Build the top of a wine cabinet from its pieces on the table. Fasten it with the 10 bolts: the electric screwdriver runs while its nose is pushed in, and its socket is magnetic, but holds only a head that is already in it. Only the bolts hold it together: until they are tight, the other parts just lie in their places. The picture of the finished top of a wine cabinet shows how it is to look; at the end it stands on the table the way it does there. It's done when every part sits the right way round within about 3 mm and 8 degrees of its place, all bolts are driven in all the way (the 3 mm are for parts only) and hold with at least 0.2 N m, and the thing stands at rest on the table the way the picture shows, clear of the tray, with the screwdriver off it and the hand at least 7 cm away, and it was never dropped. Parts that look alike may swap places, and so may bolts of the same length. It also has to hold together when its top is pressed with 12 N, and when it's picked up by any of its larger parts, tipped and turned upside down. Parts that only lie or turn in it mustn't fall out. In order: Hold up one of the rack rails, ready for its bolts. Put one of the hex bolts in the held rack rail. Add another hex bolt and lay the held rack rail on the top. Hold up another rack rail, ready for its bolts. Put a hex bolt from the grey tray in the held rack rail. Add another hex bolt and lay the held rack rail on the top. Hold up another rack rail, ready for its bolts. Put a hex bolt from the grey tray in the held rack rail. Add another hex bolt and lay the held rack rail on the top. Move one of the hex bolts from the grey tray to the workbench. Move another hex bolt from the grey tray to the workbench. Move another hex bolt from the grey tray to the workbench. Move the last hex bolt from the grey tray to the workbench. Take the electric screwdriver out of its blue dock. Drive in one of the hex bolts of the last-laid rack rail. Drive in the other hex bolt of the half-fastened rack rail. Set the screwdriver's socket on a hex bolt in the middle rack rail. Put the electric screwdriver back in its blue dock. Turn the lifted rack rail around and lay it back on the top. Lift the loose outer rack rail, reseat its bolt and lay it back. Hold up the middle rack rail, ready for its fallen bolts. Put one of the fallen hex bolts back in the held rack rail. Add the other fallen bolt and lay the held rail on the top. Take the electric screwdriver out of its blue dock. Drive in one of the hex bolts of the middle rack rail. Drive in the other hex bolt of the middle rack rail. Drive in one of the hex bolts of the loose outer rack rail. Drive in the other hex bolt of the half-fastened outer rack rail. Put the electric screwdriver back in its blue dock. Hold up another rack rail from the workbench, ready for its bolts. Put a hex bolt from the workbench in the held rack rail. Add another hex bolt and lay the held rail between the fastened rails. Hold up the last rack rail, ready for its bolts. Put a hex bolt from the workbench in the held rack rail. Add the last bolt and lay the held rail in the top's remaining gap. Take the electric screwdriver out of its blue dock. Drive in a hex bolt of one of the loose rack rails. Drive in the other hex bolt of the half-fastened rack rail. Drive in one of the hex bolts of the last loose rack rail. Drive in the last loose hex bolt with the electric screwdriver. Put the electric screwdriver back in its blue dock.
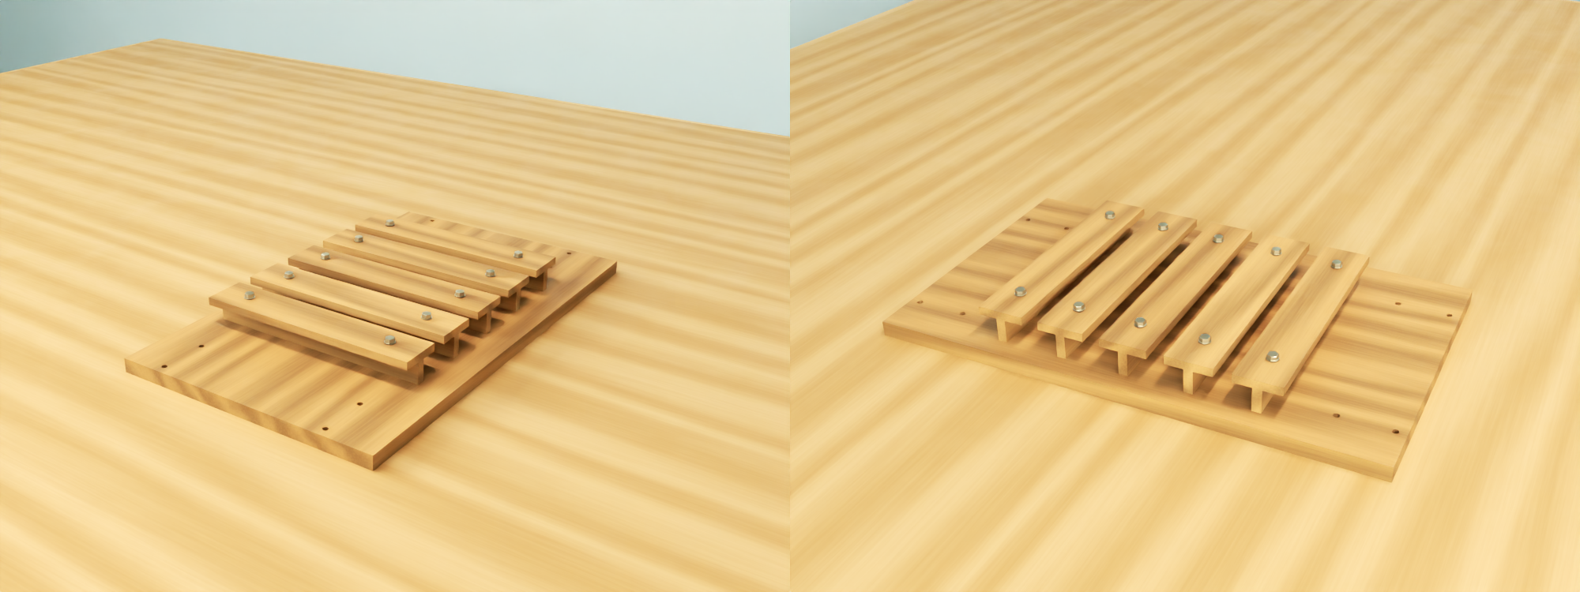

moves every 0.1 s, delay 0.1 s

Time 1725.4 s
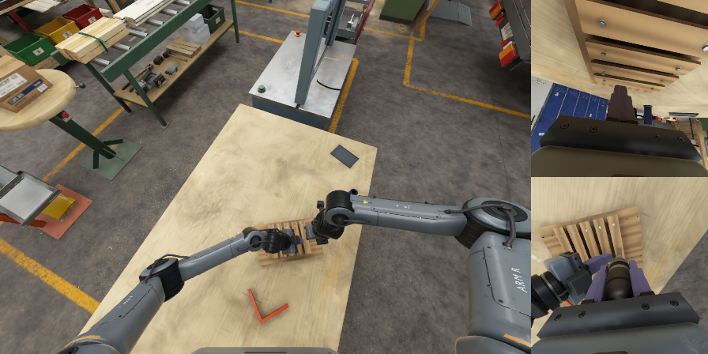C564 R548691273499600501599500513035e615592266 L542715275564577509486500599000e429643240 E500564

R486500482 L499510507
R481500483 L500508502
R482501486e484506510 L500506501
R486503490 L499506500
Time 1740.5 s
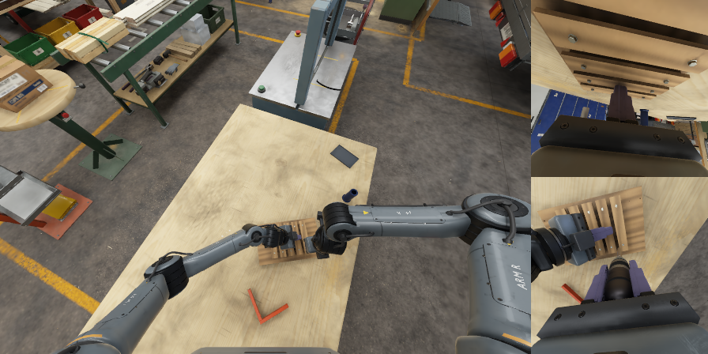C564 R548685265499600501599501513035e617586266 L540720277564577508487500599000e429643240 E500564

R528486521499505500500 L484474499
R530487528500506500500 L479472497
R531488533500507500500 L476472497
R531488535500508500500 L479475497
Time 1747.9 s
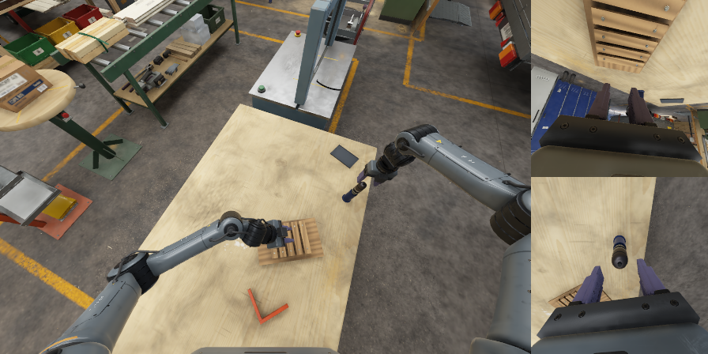C564 R610679331499600500598501479060e620576266 L526689275564577508486500599034e411638241 E500564

hold
hold
hold
hold
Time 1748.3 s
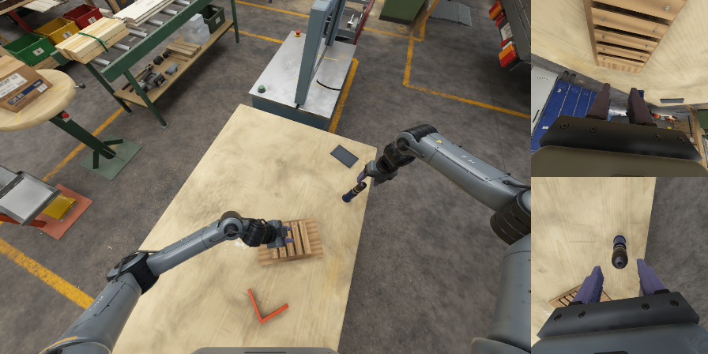C564 R610679331499600500598501479060e620576266 L526689275564577508486500599034e411638241 E500564

done
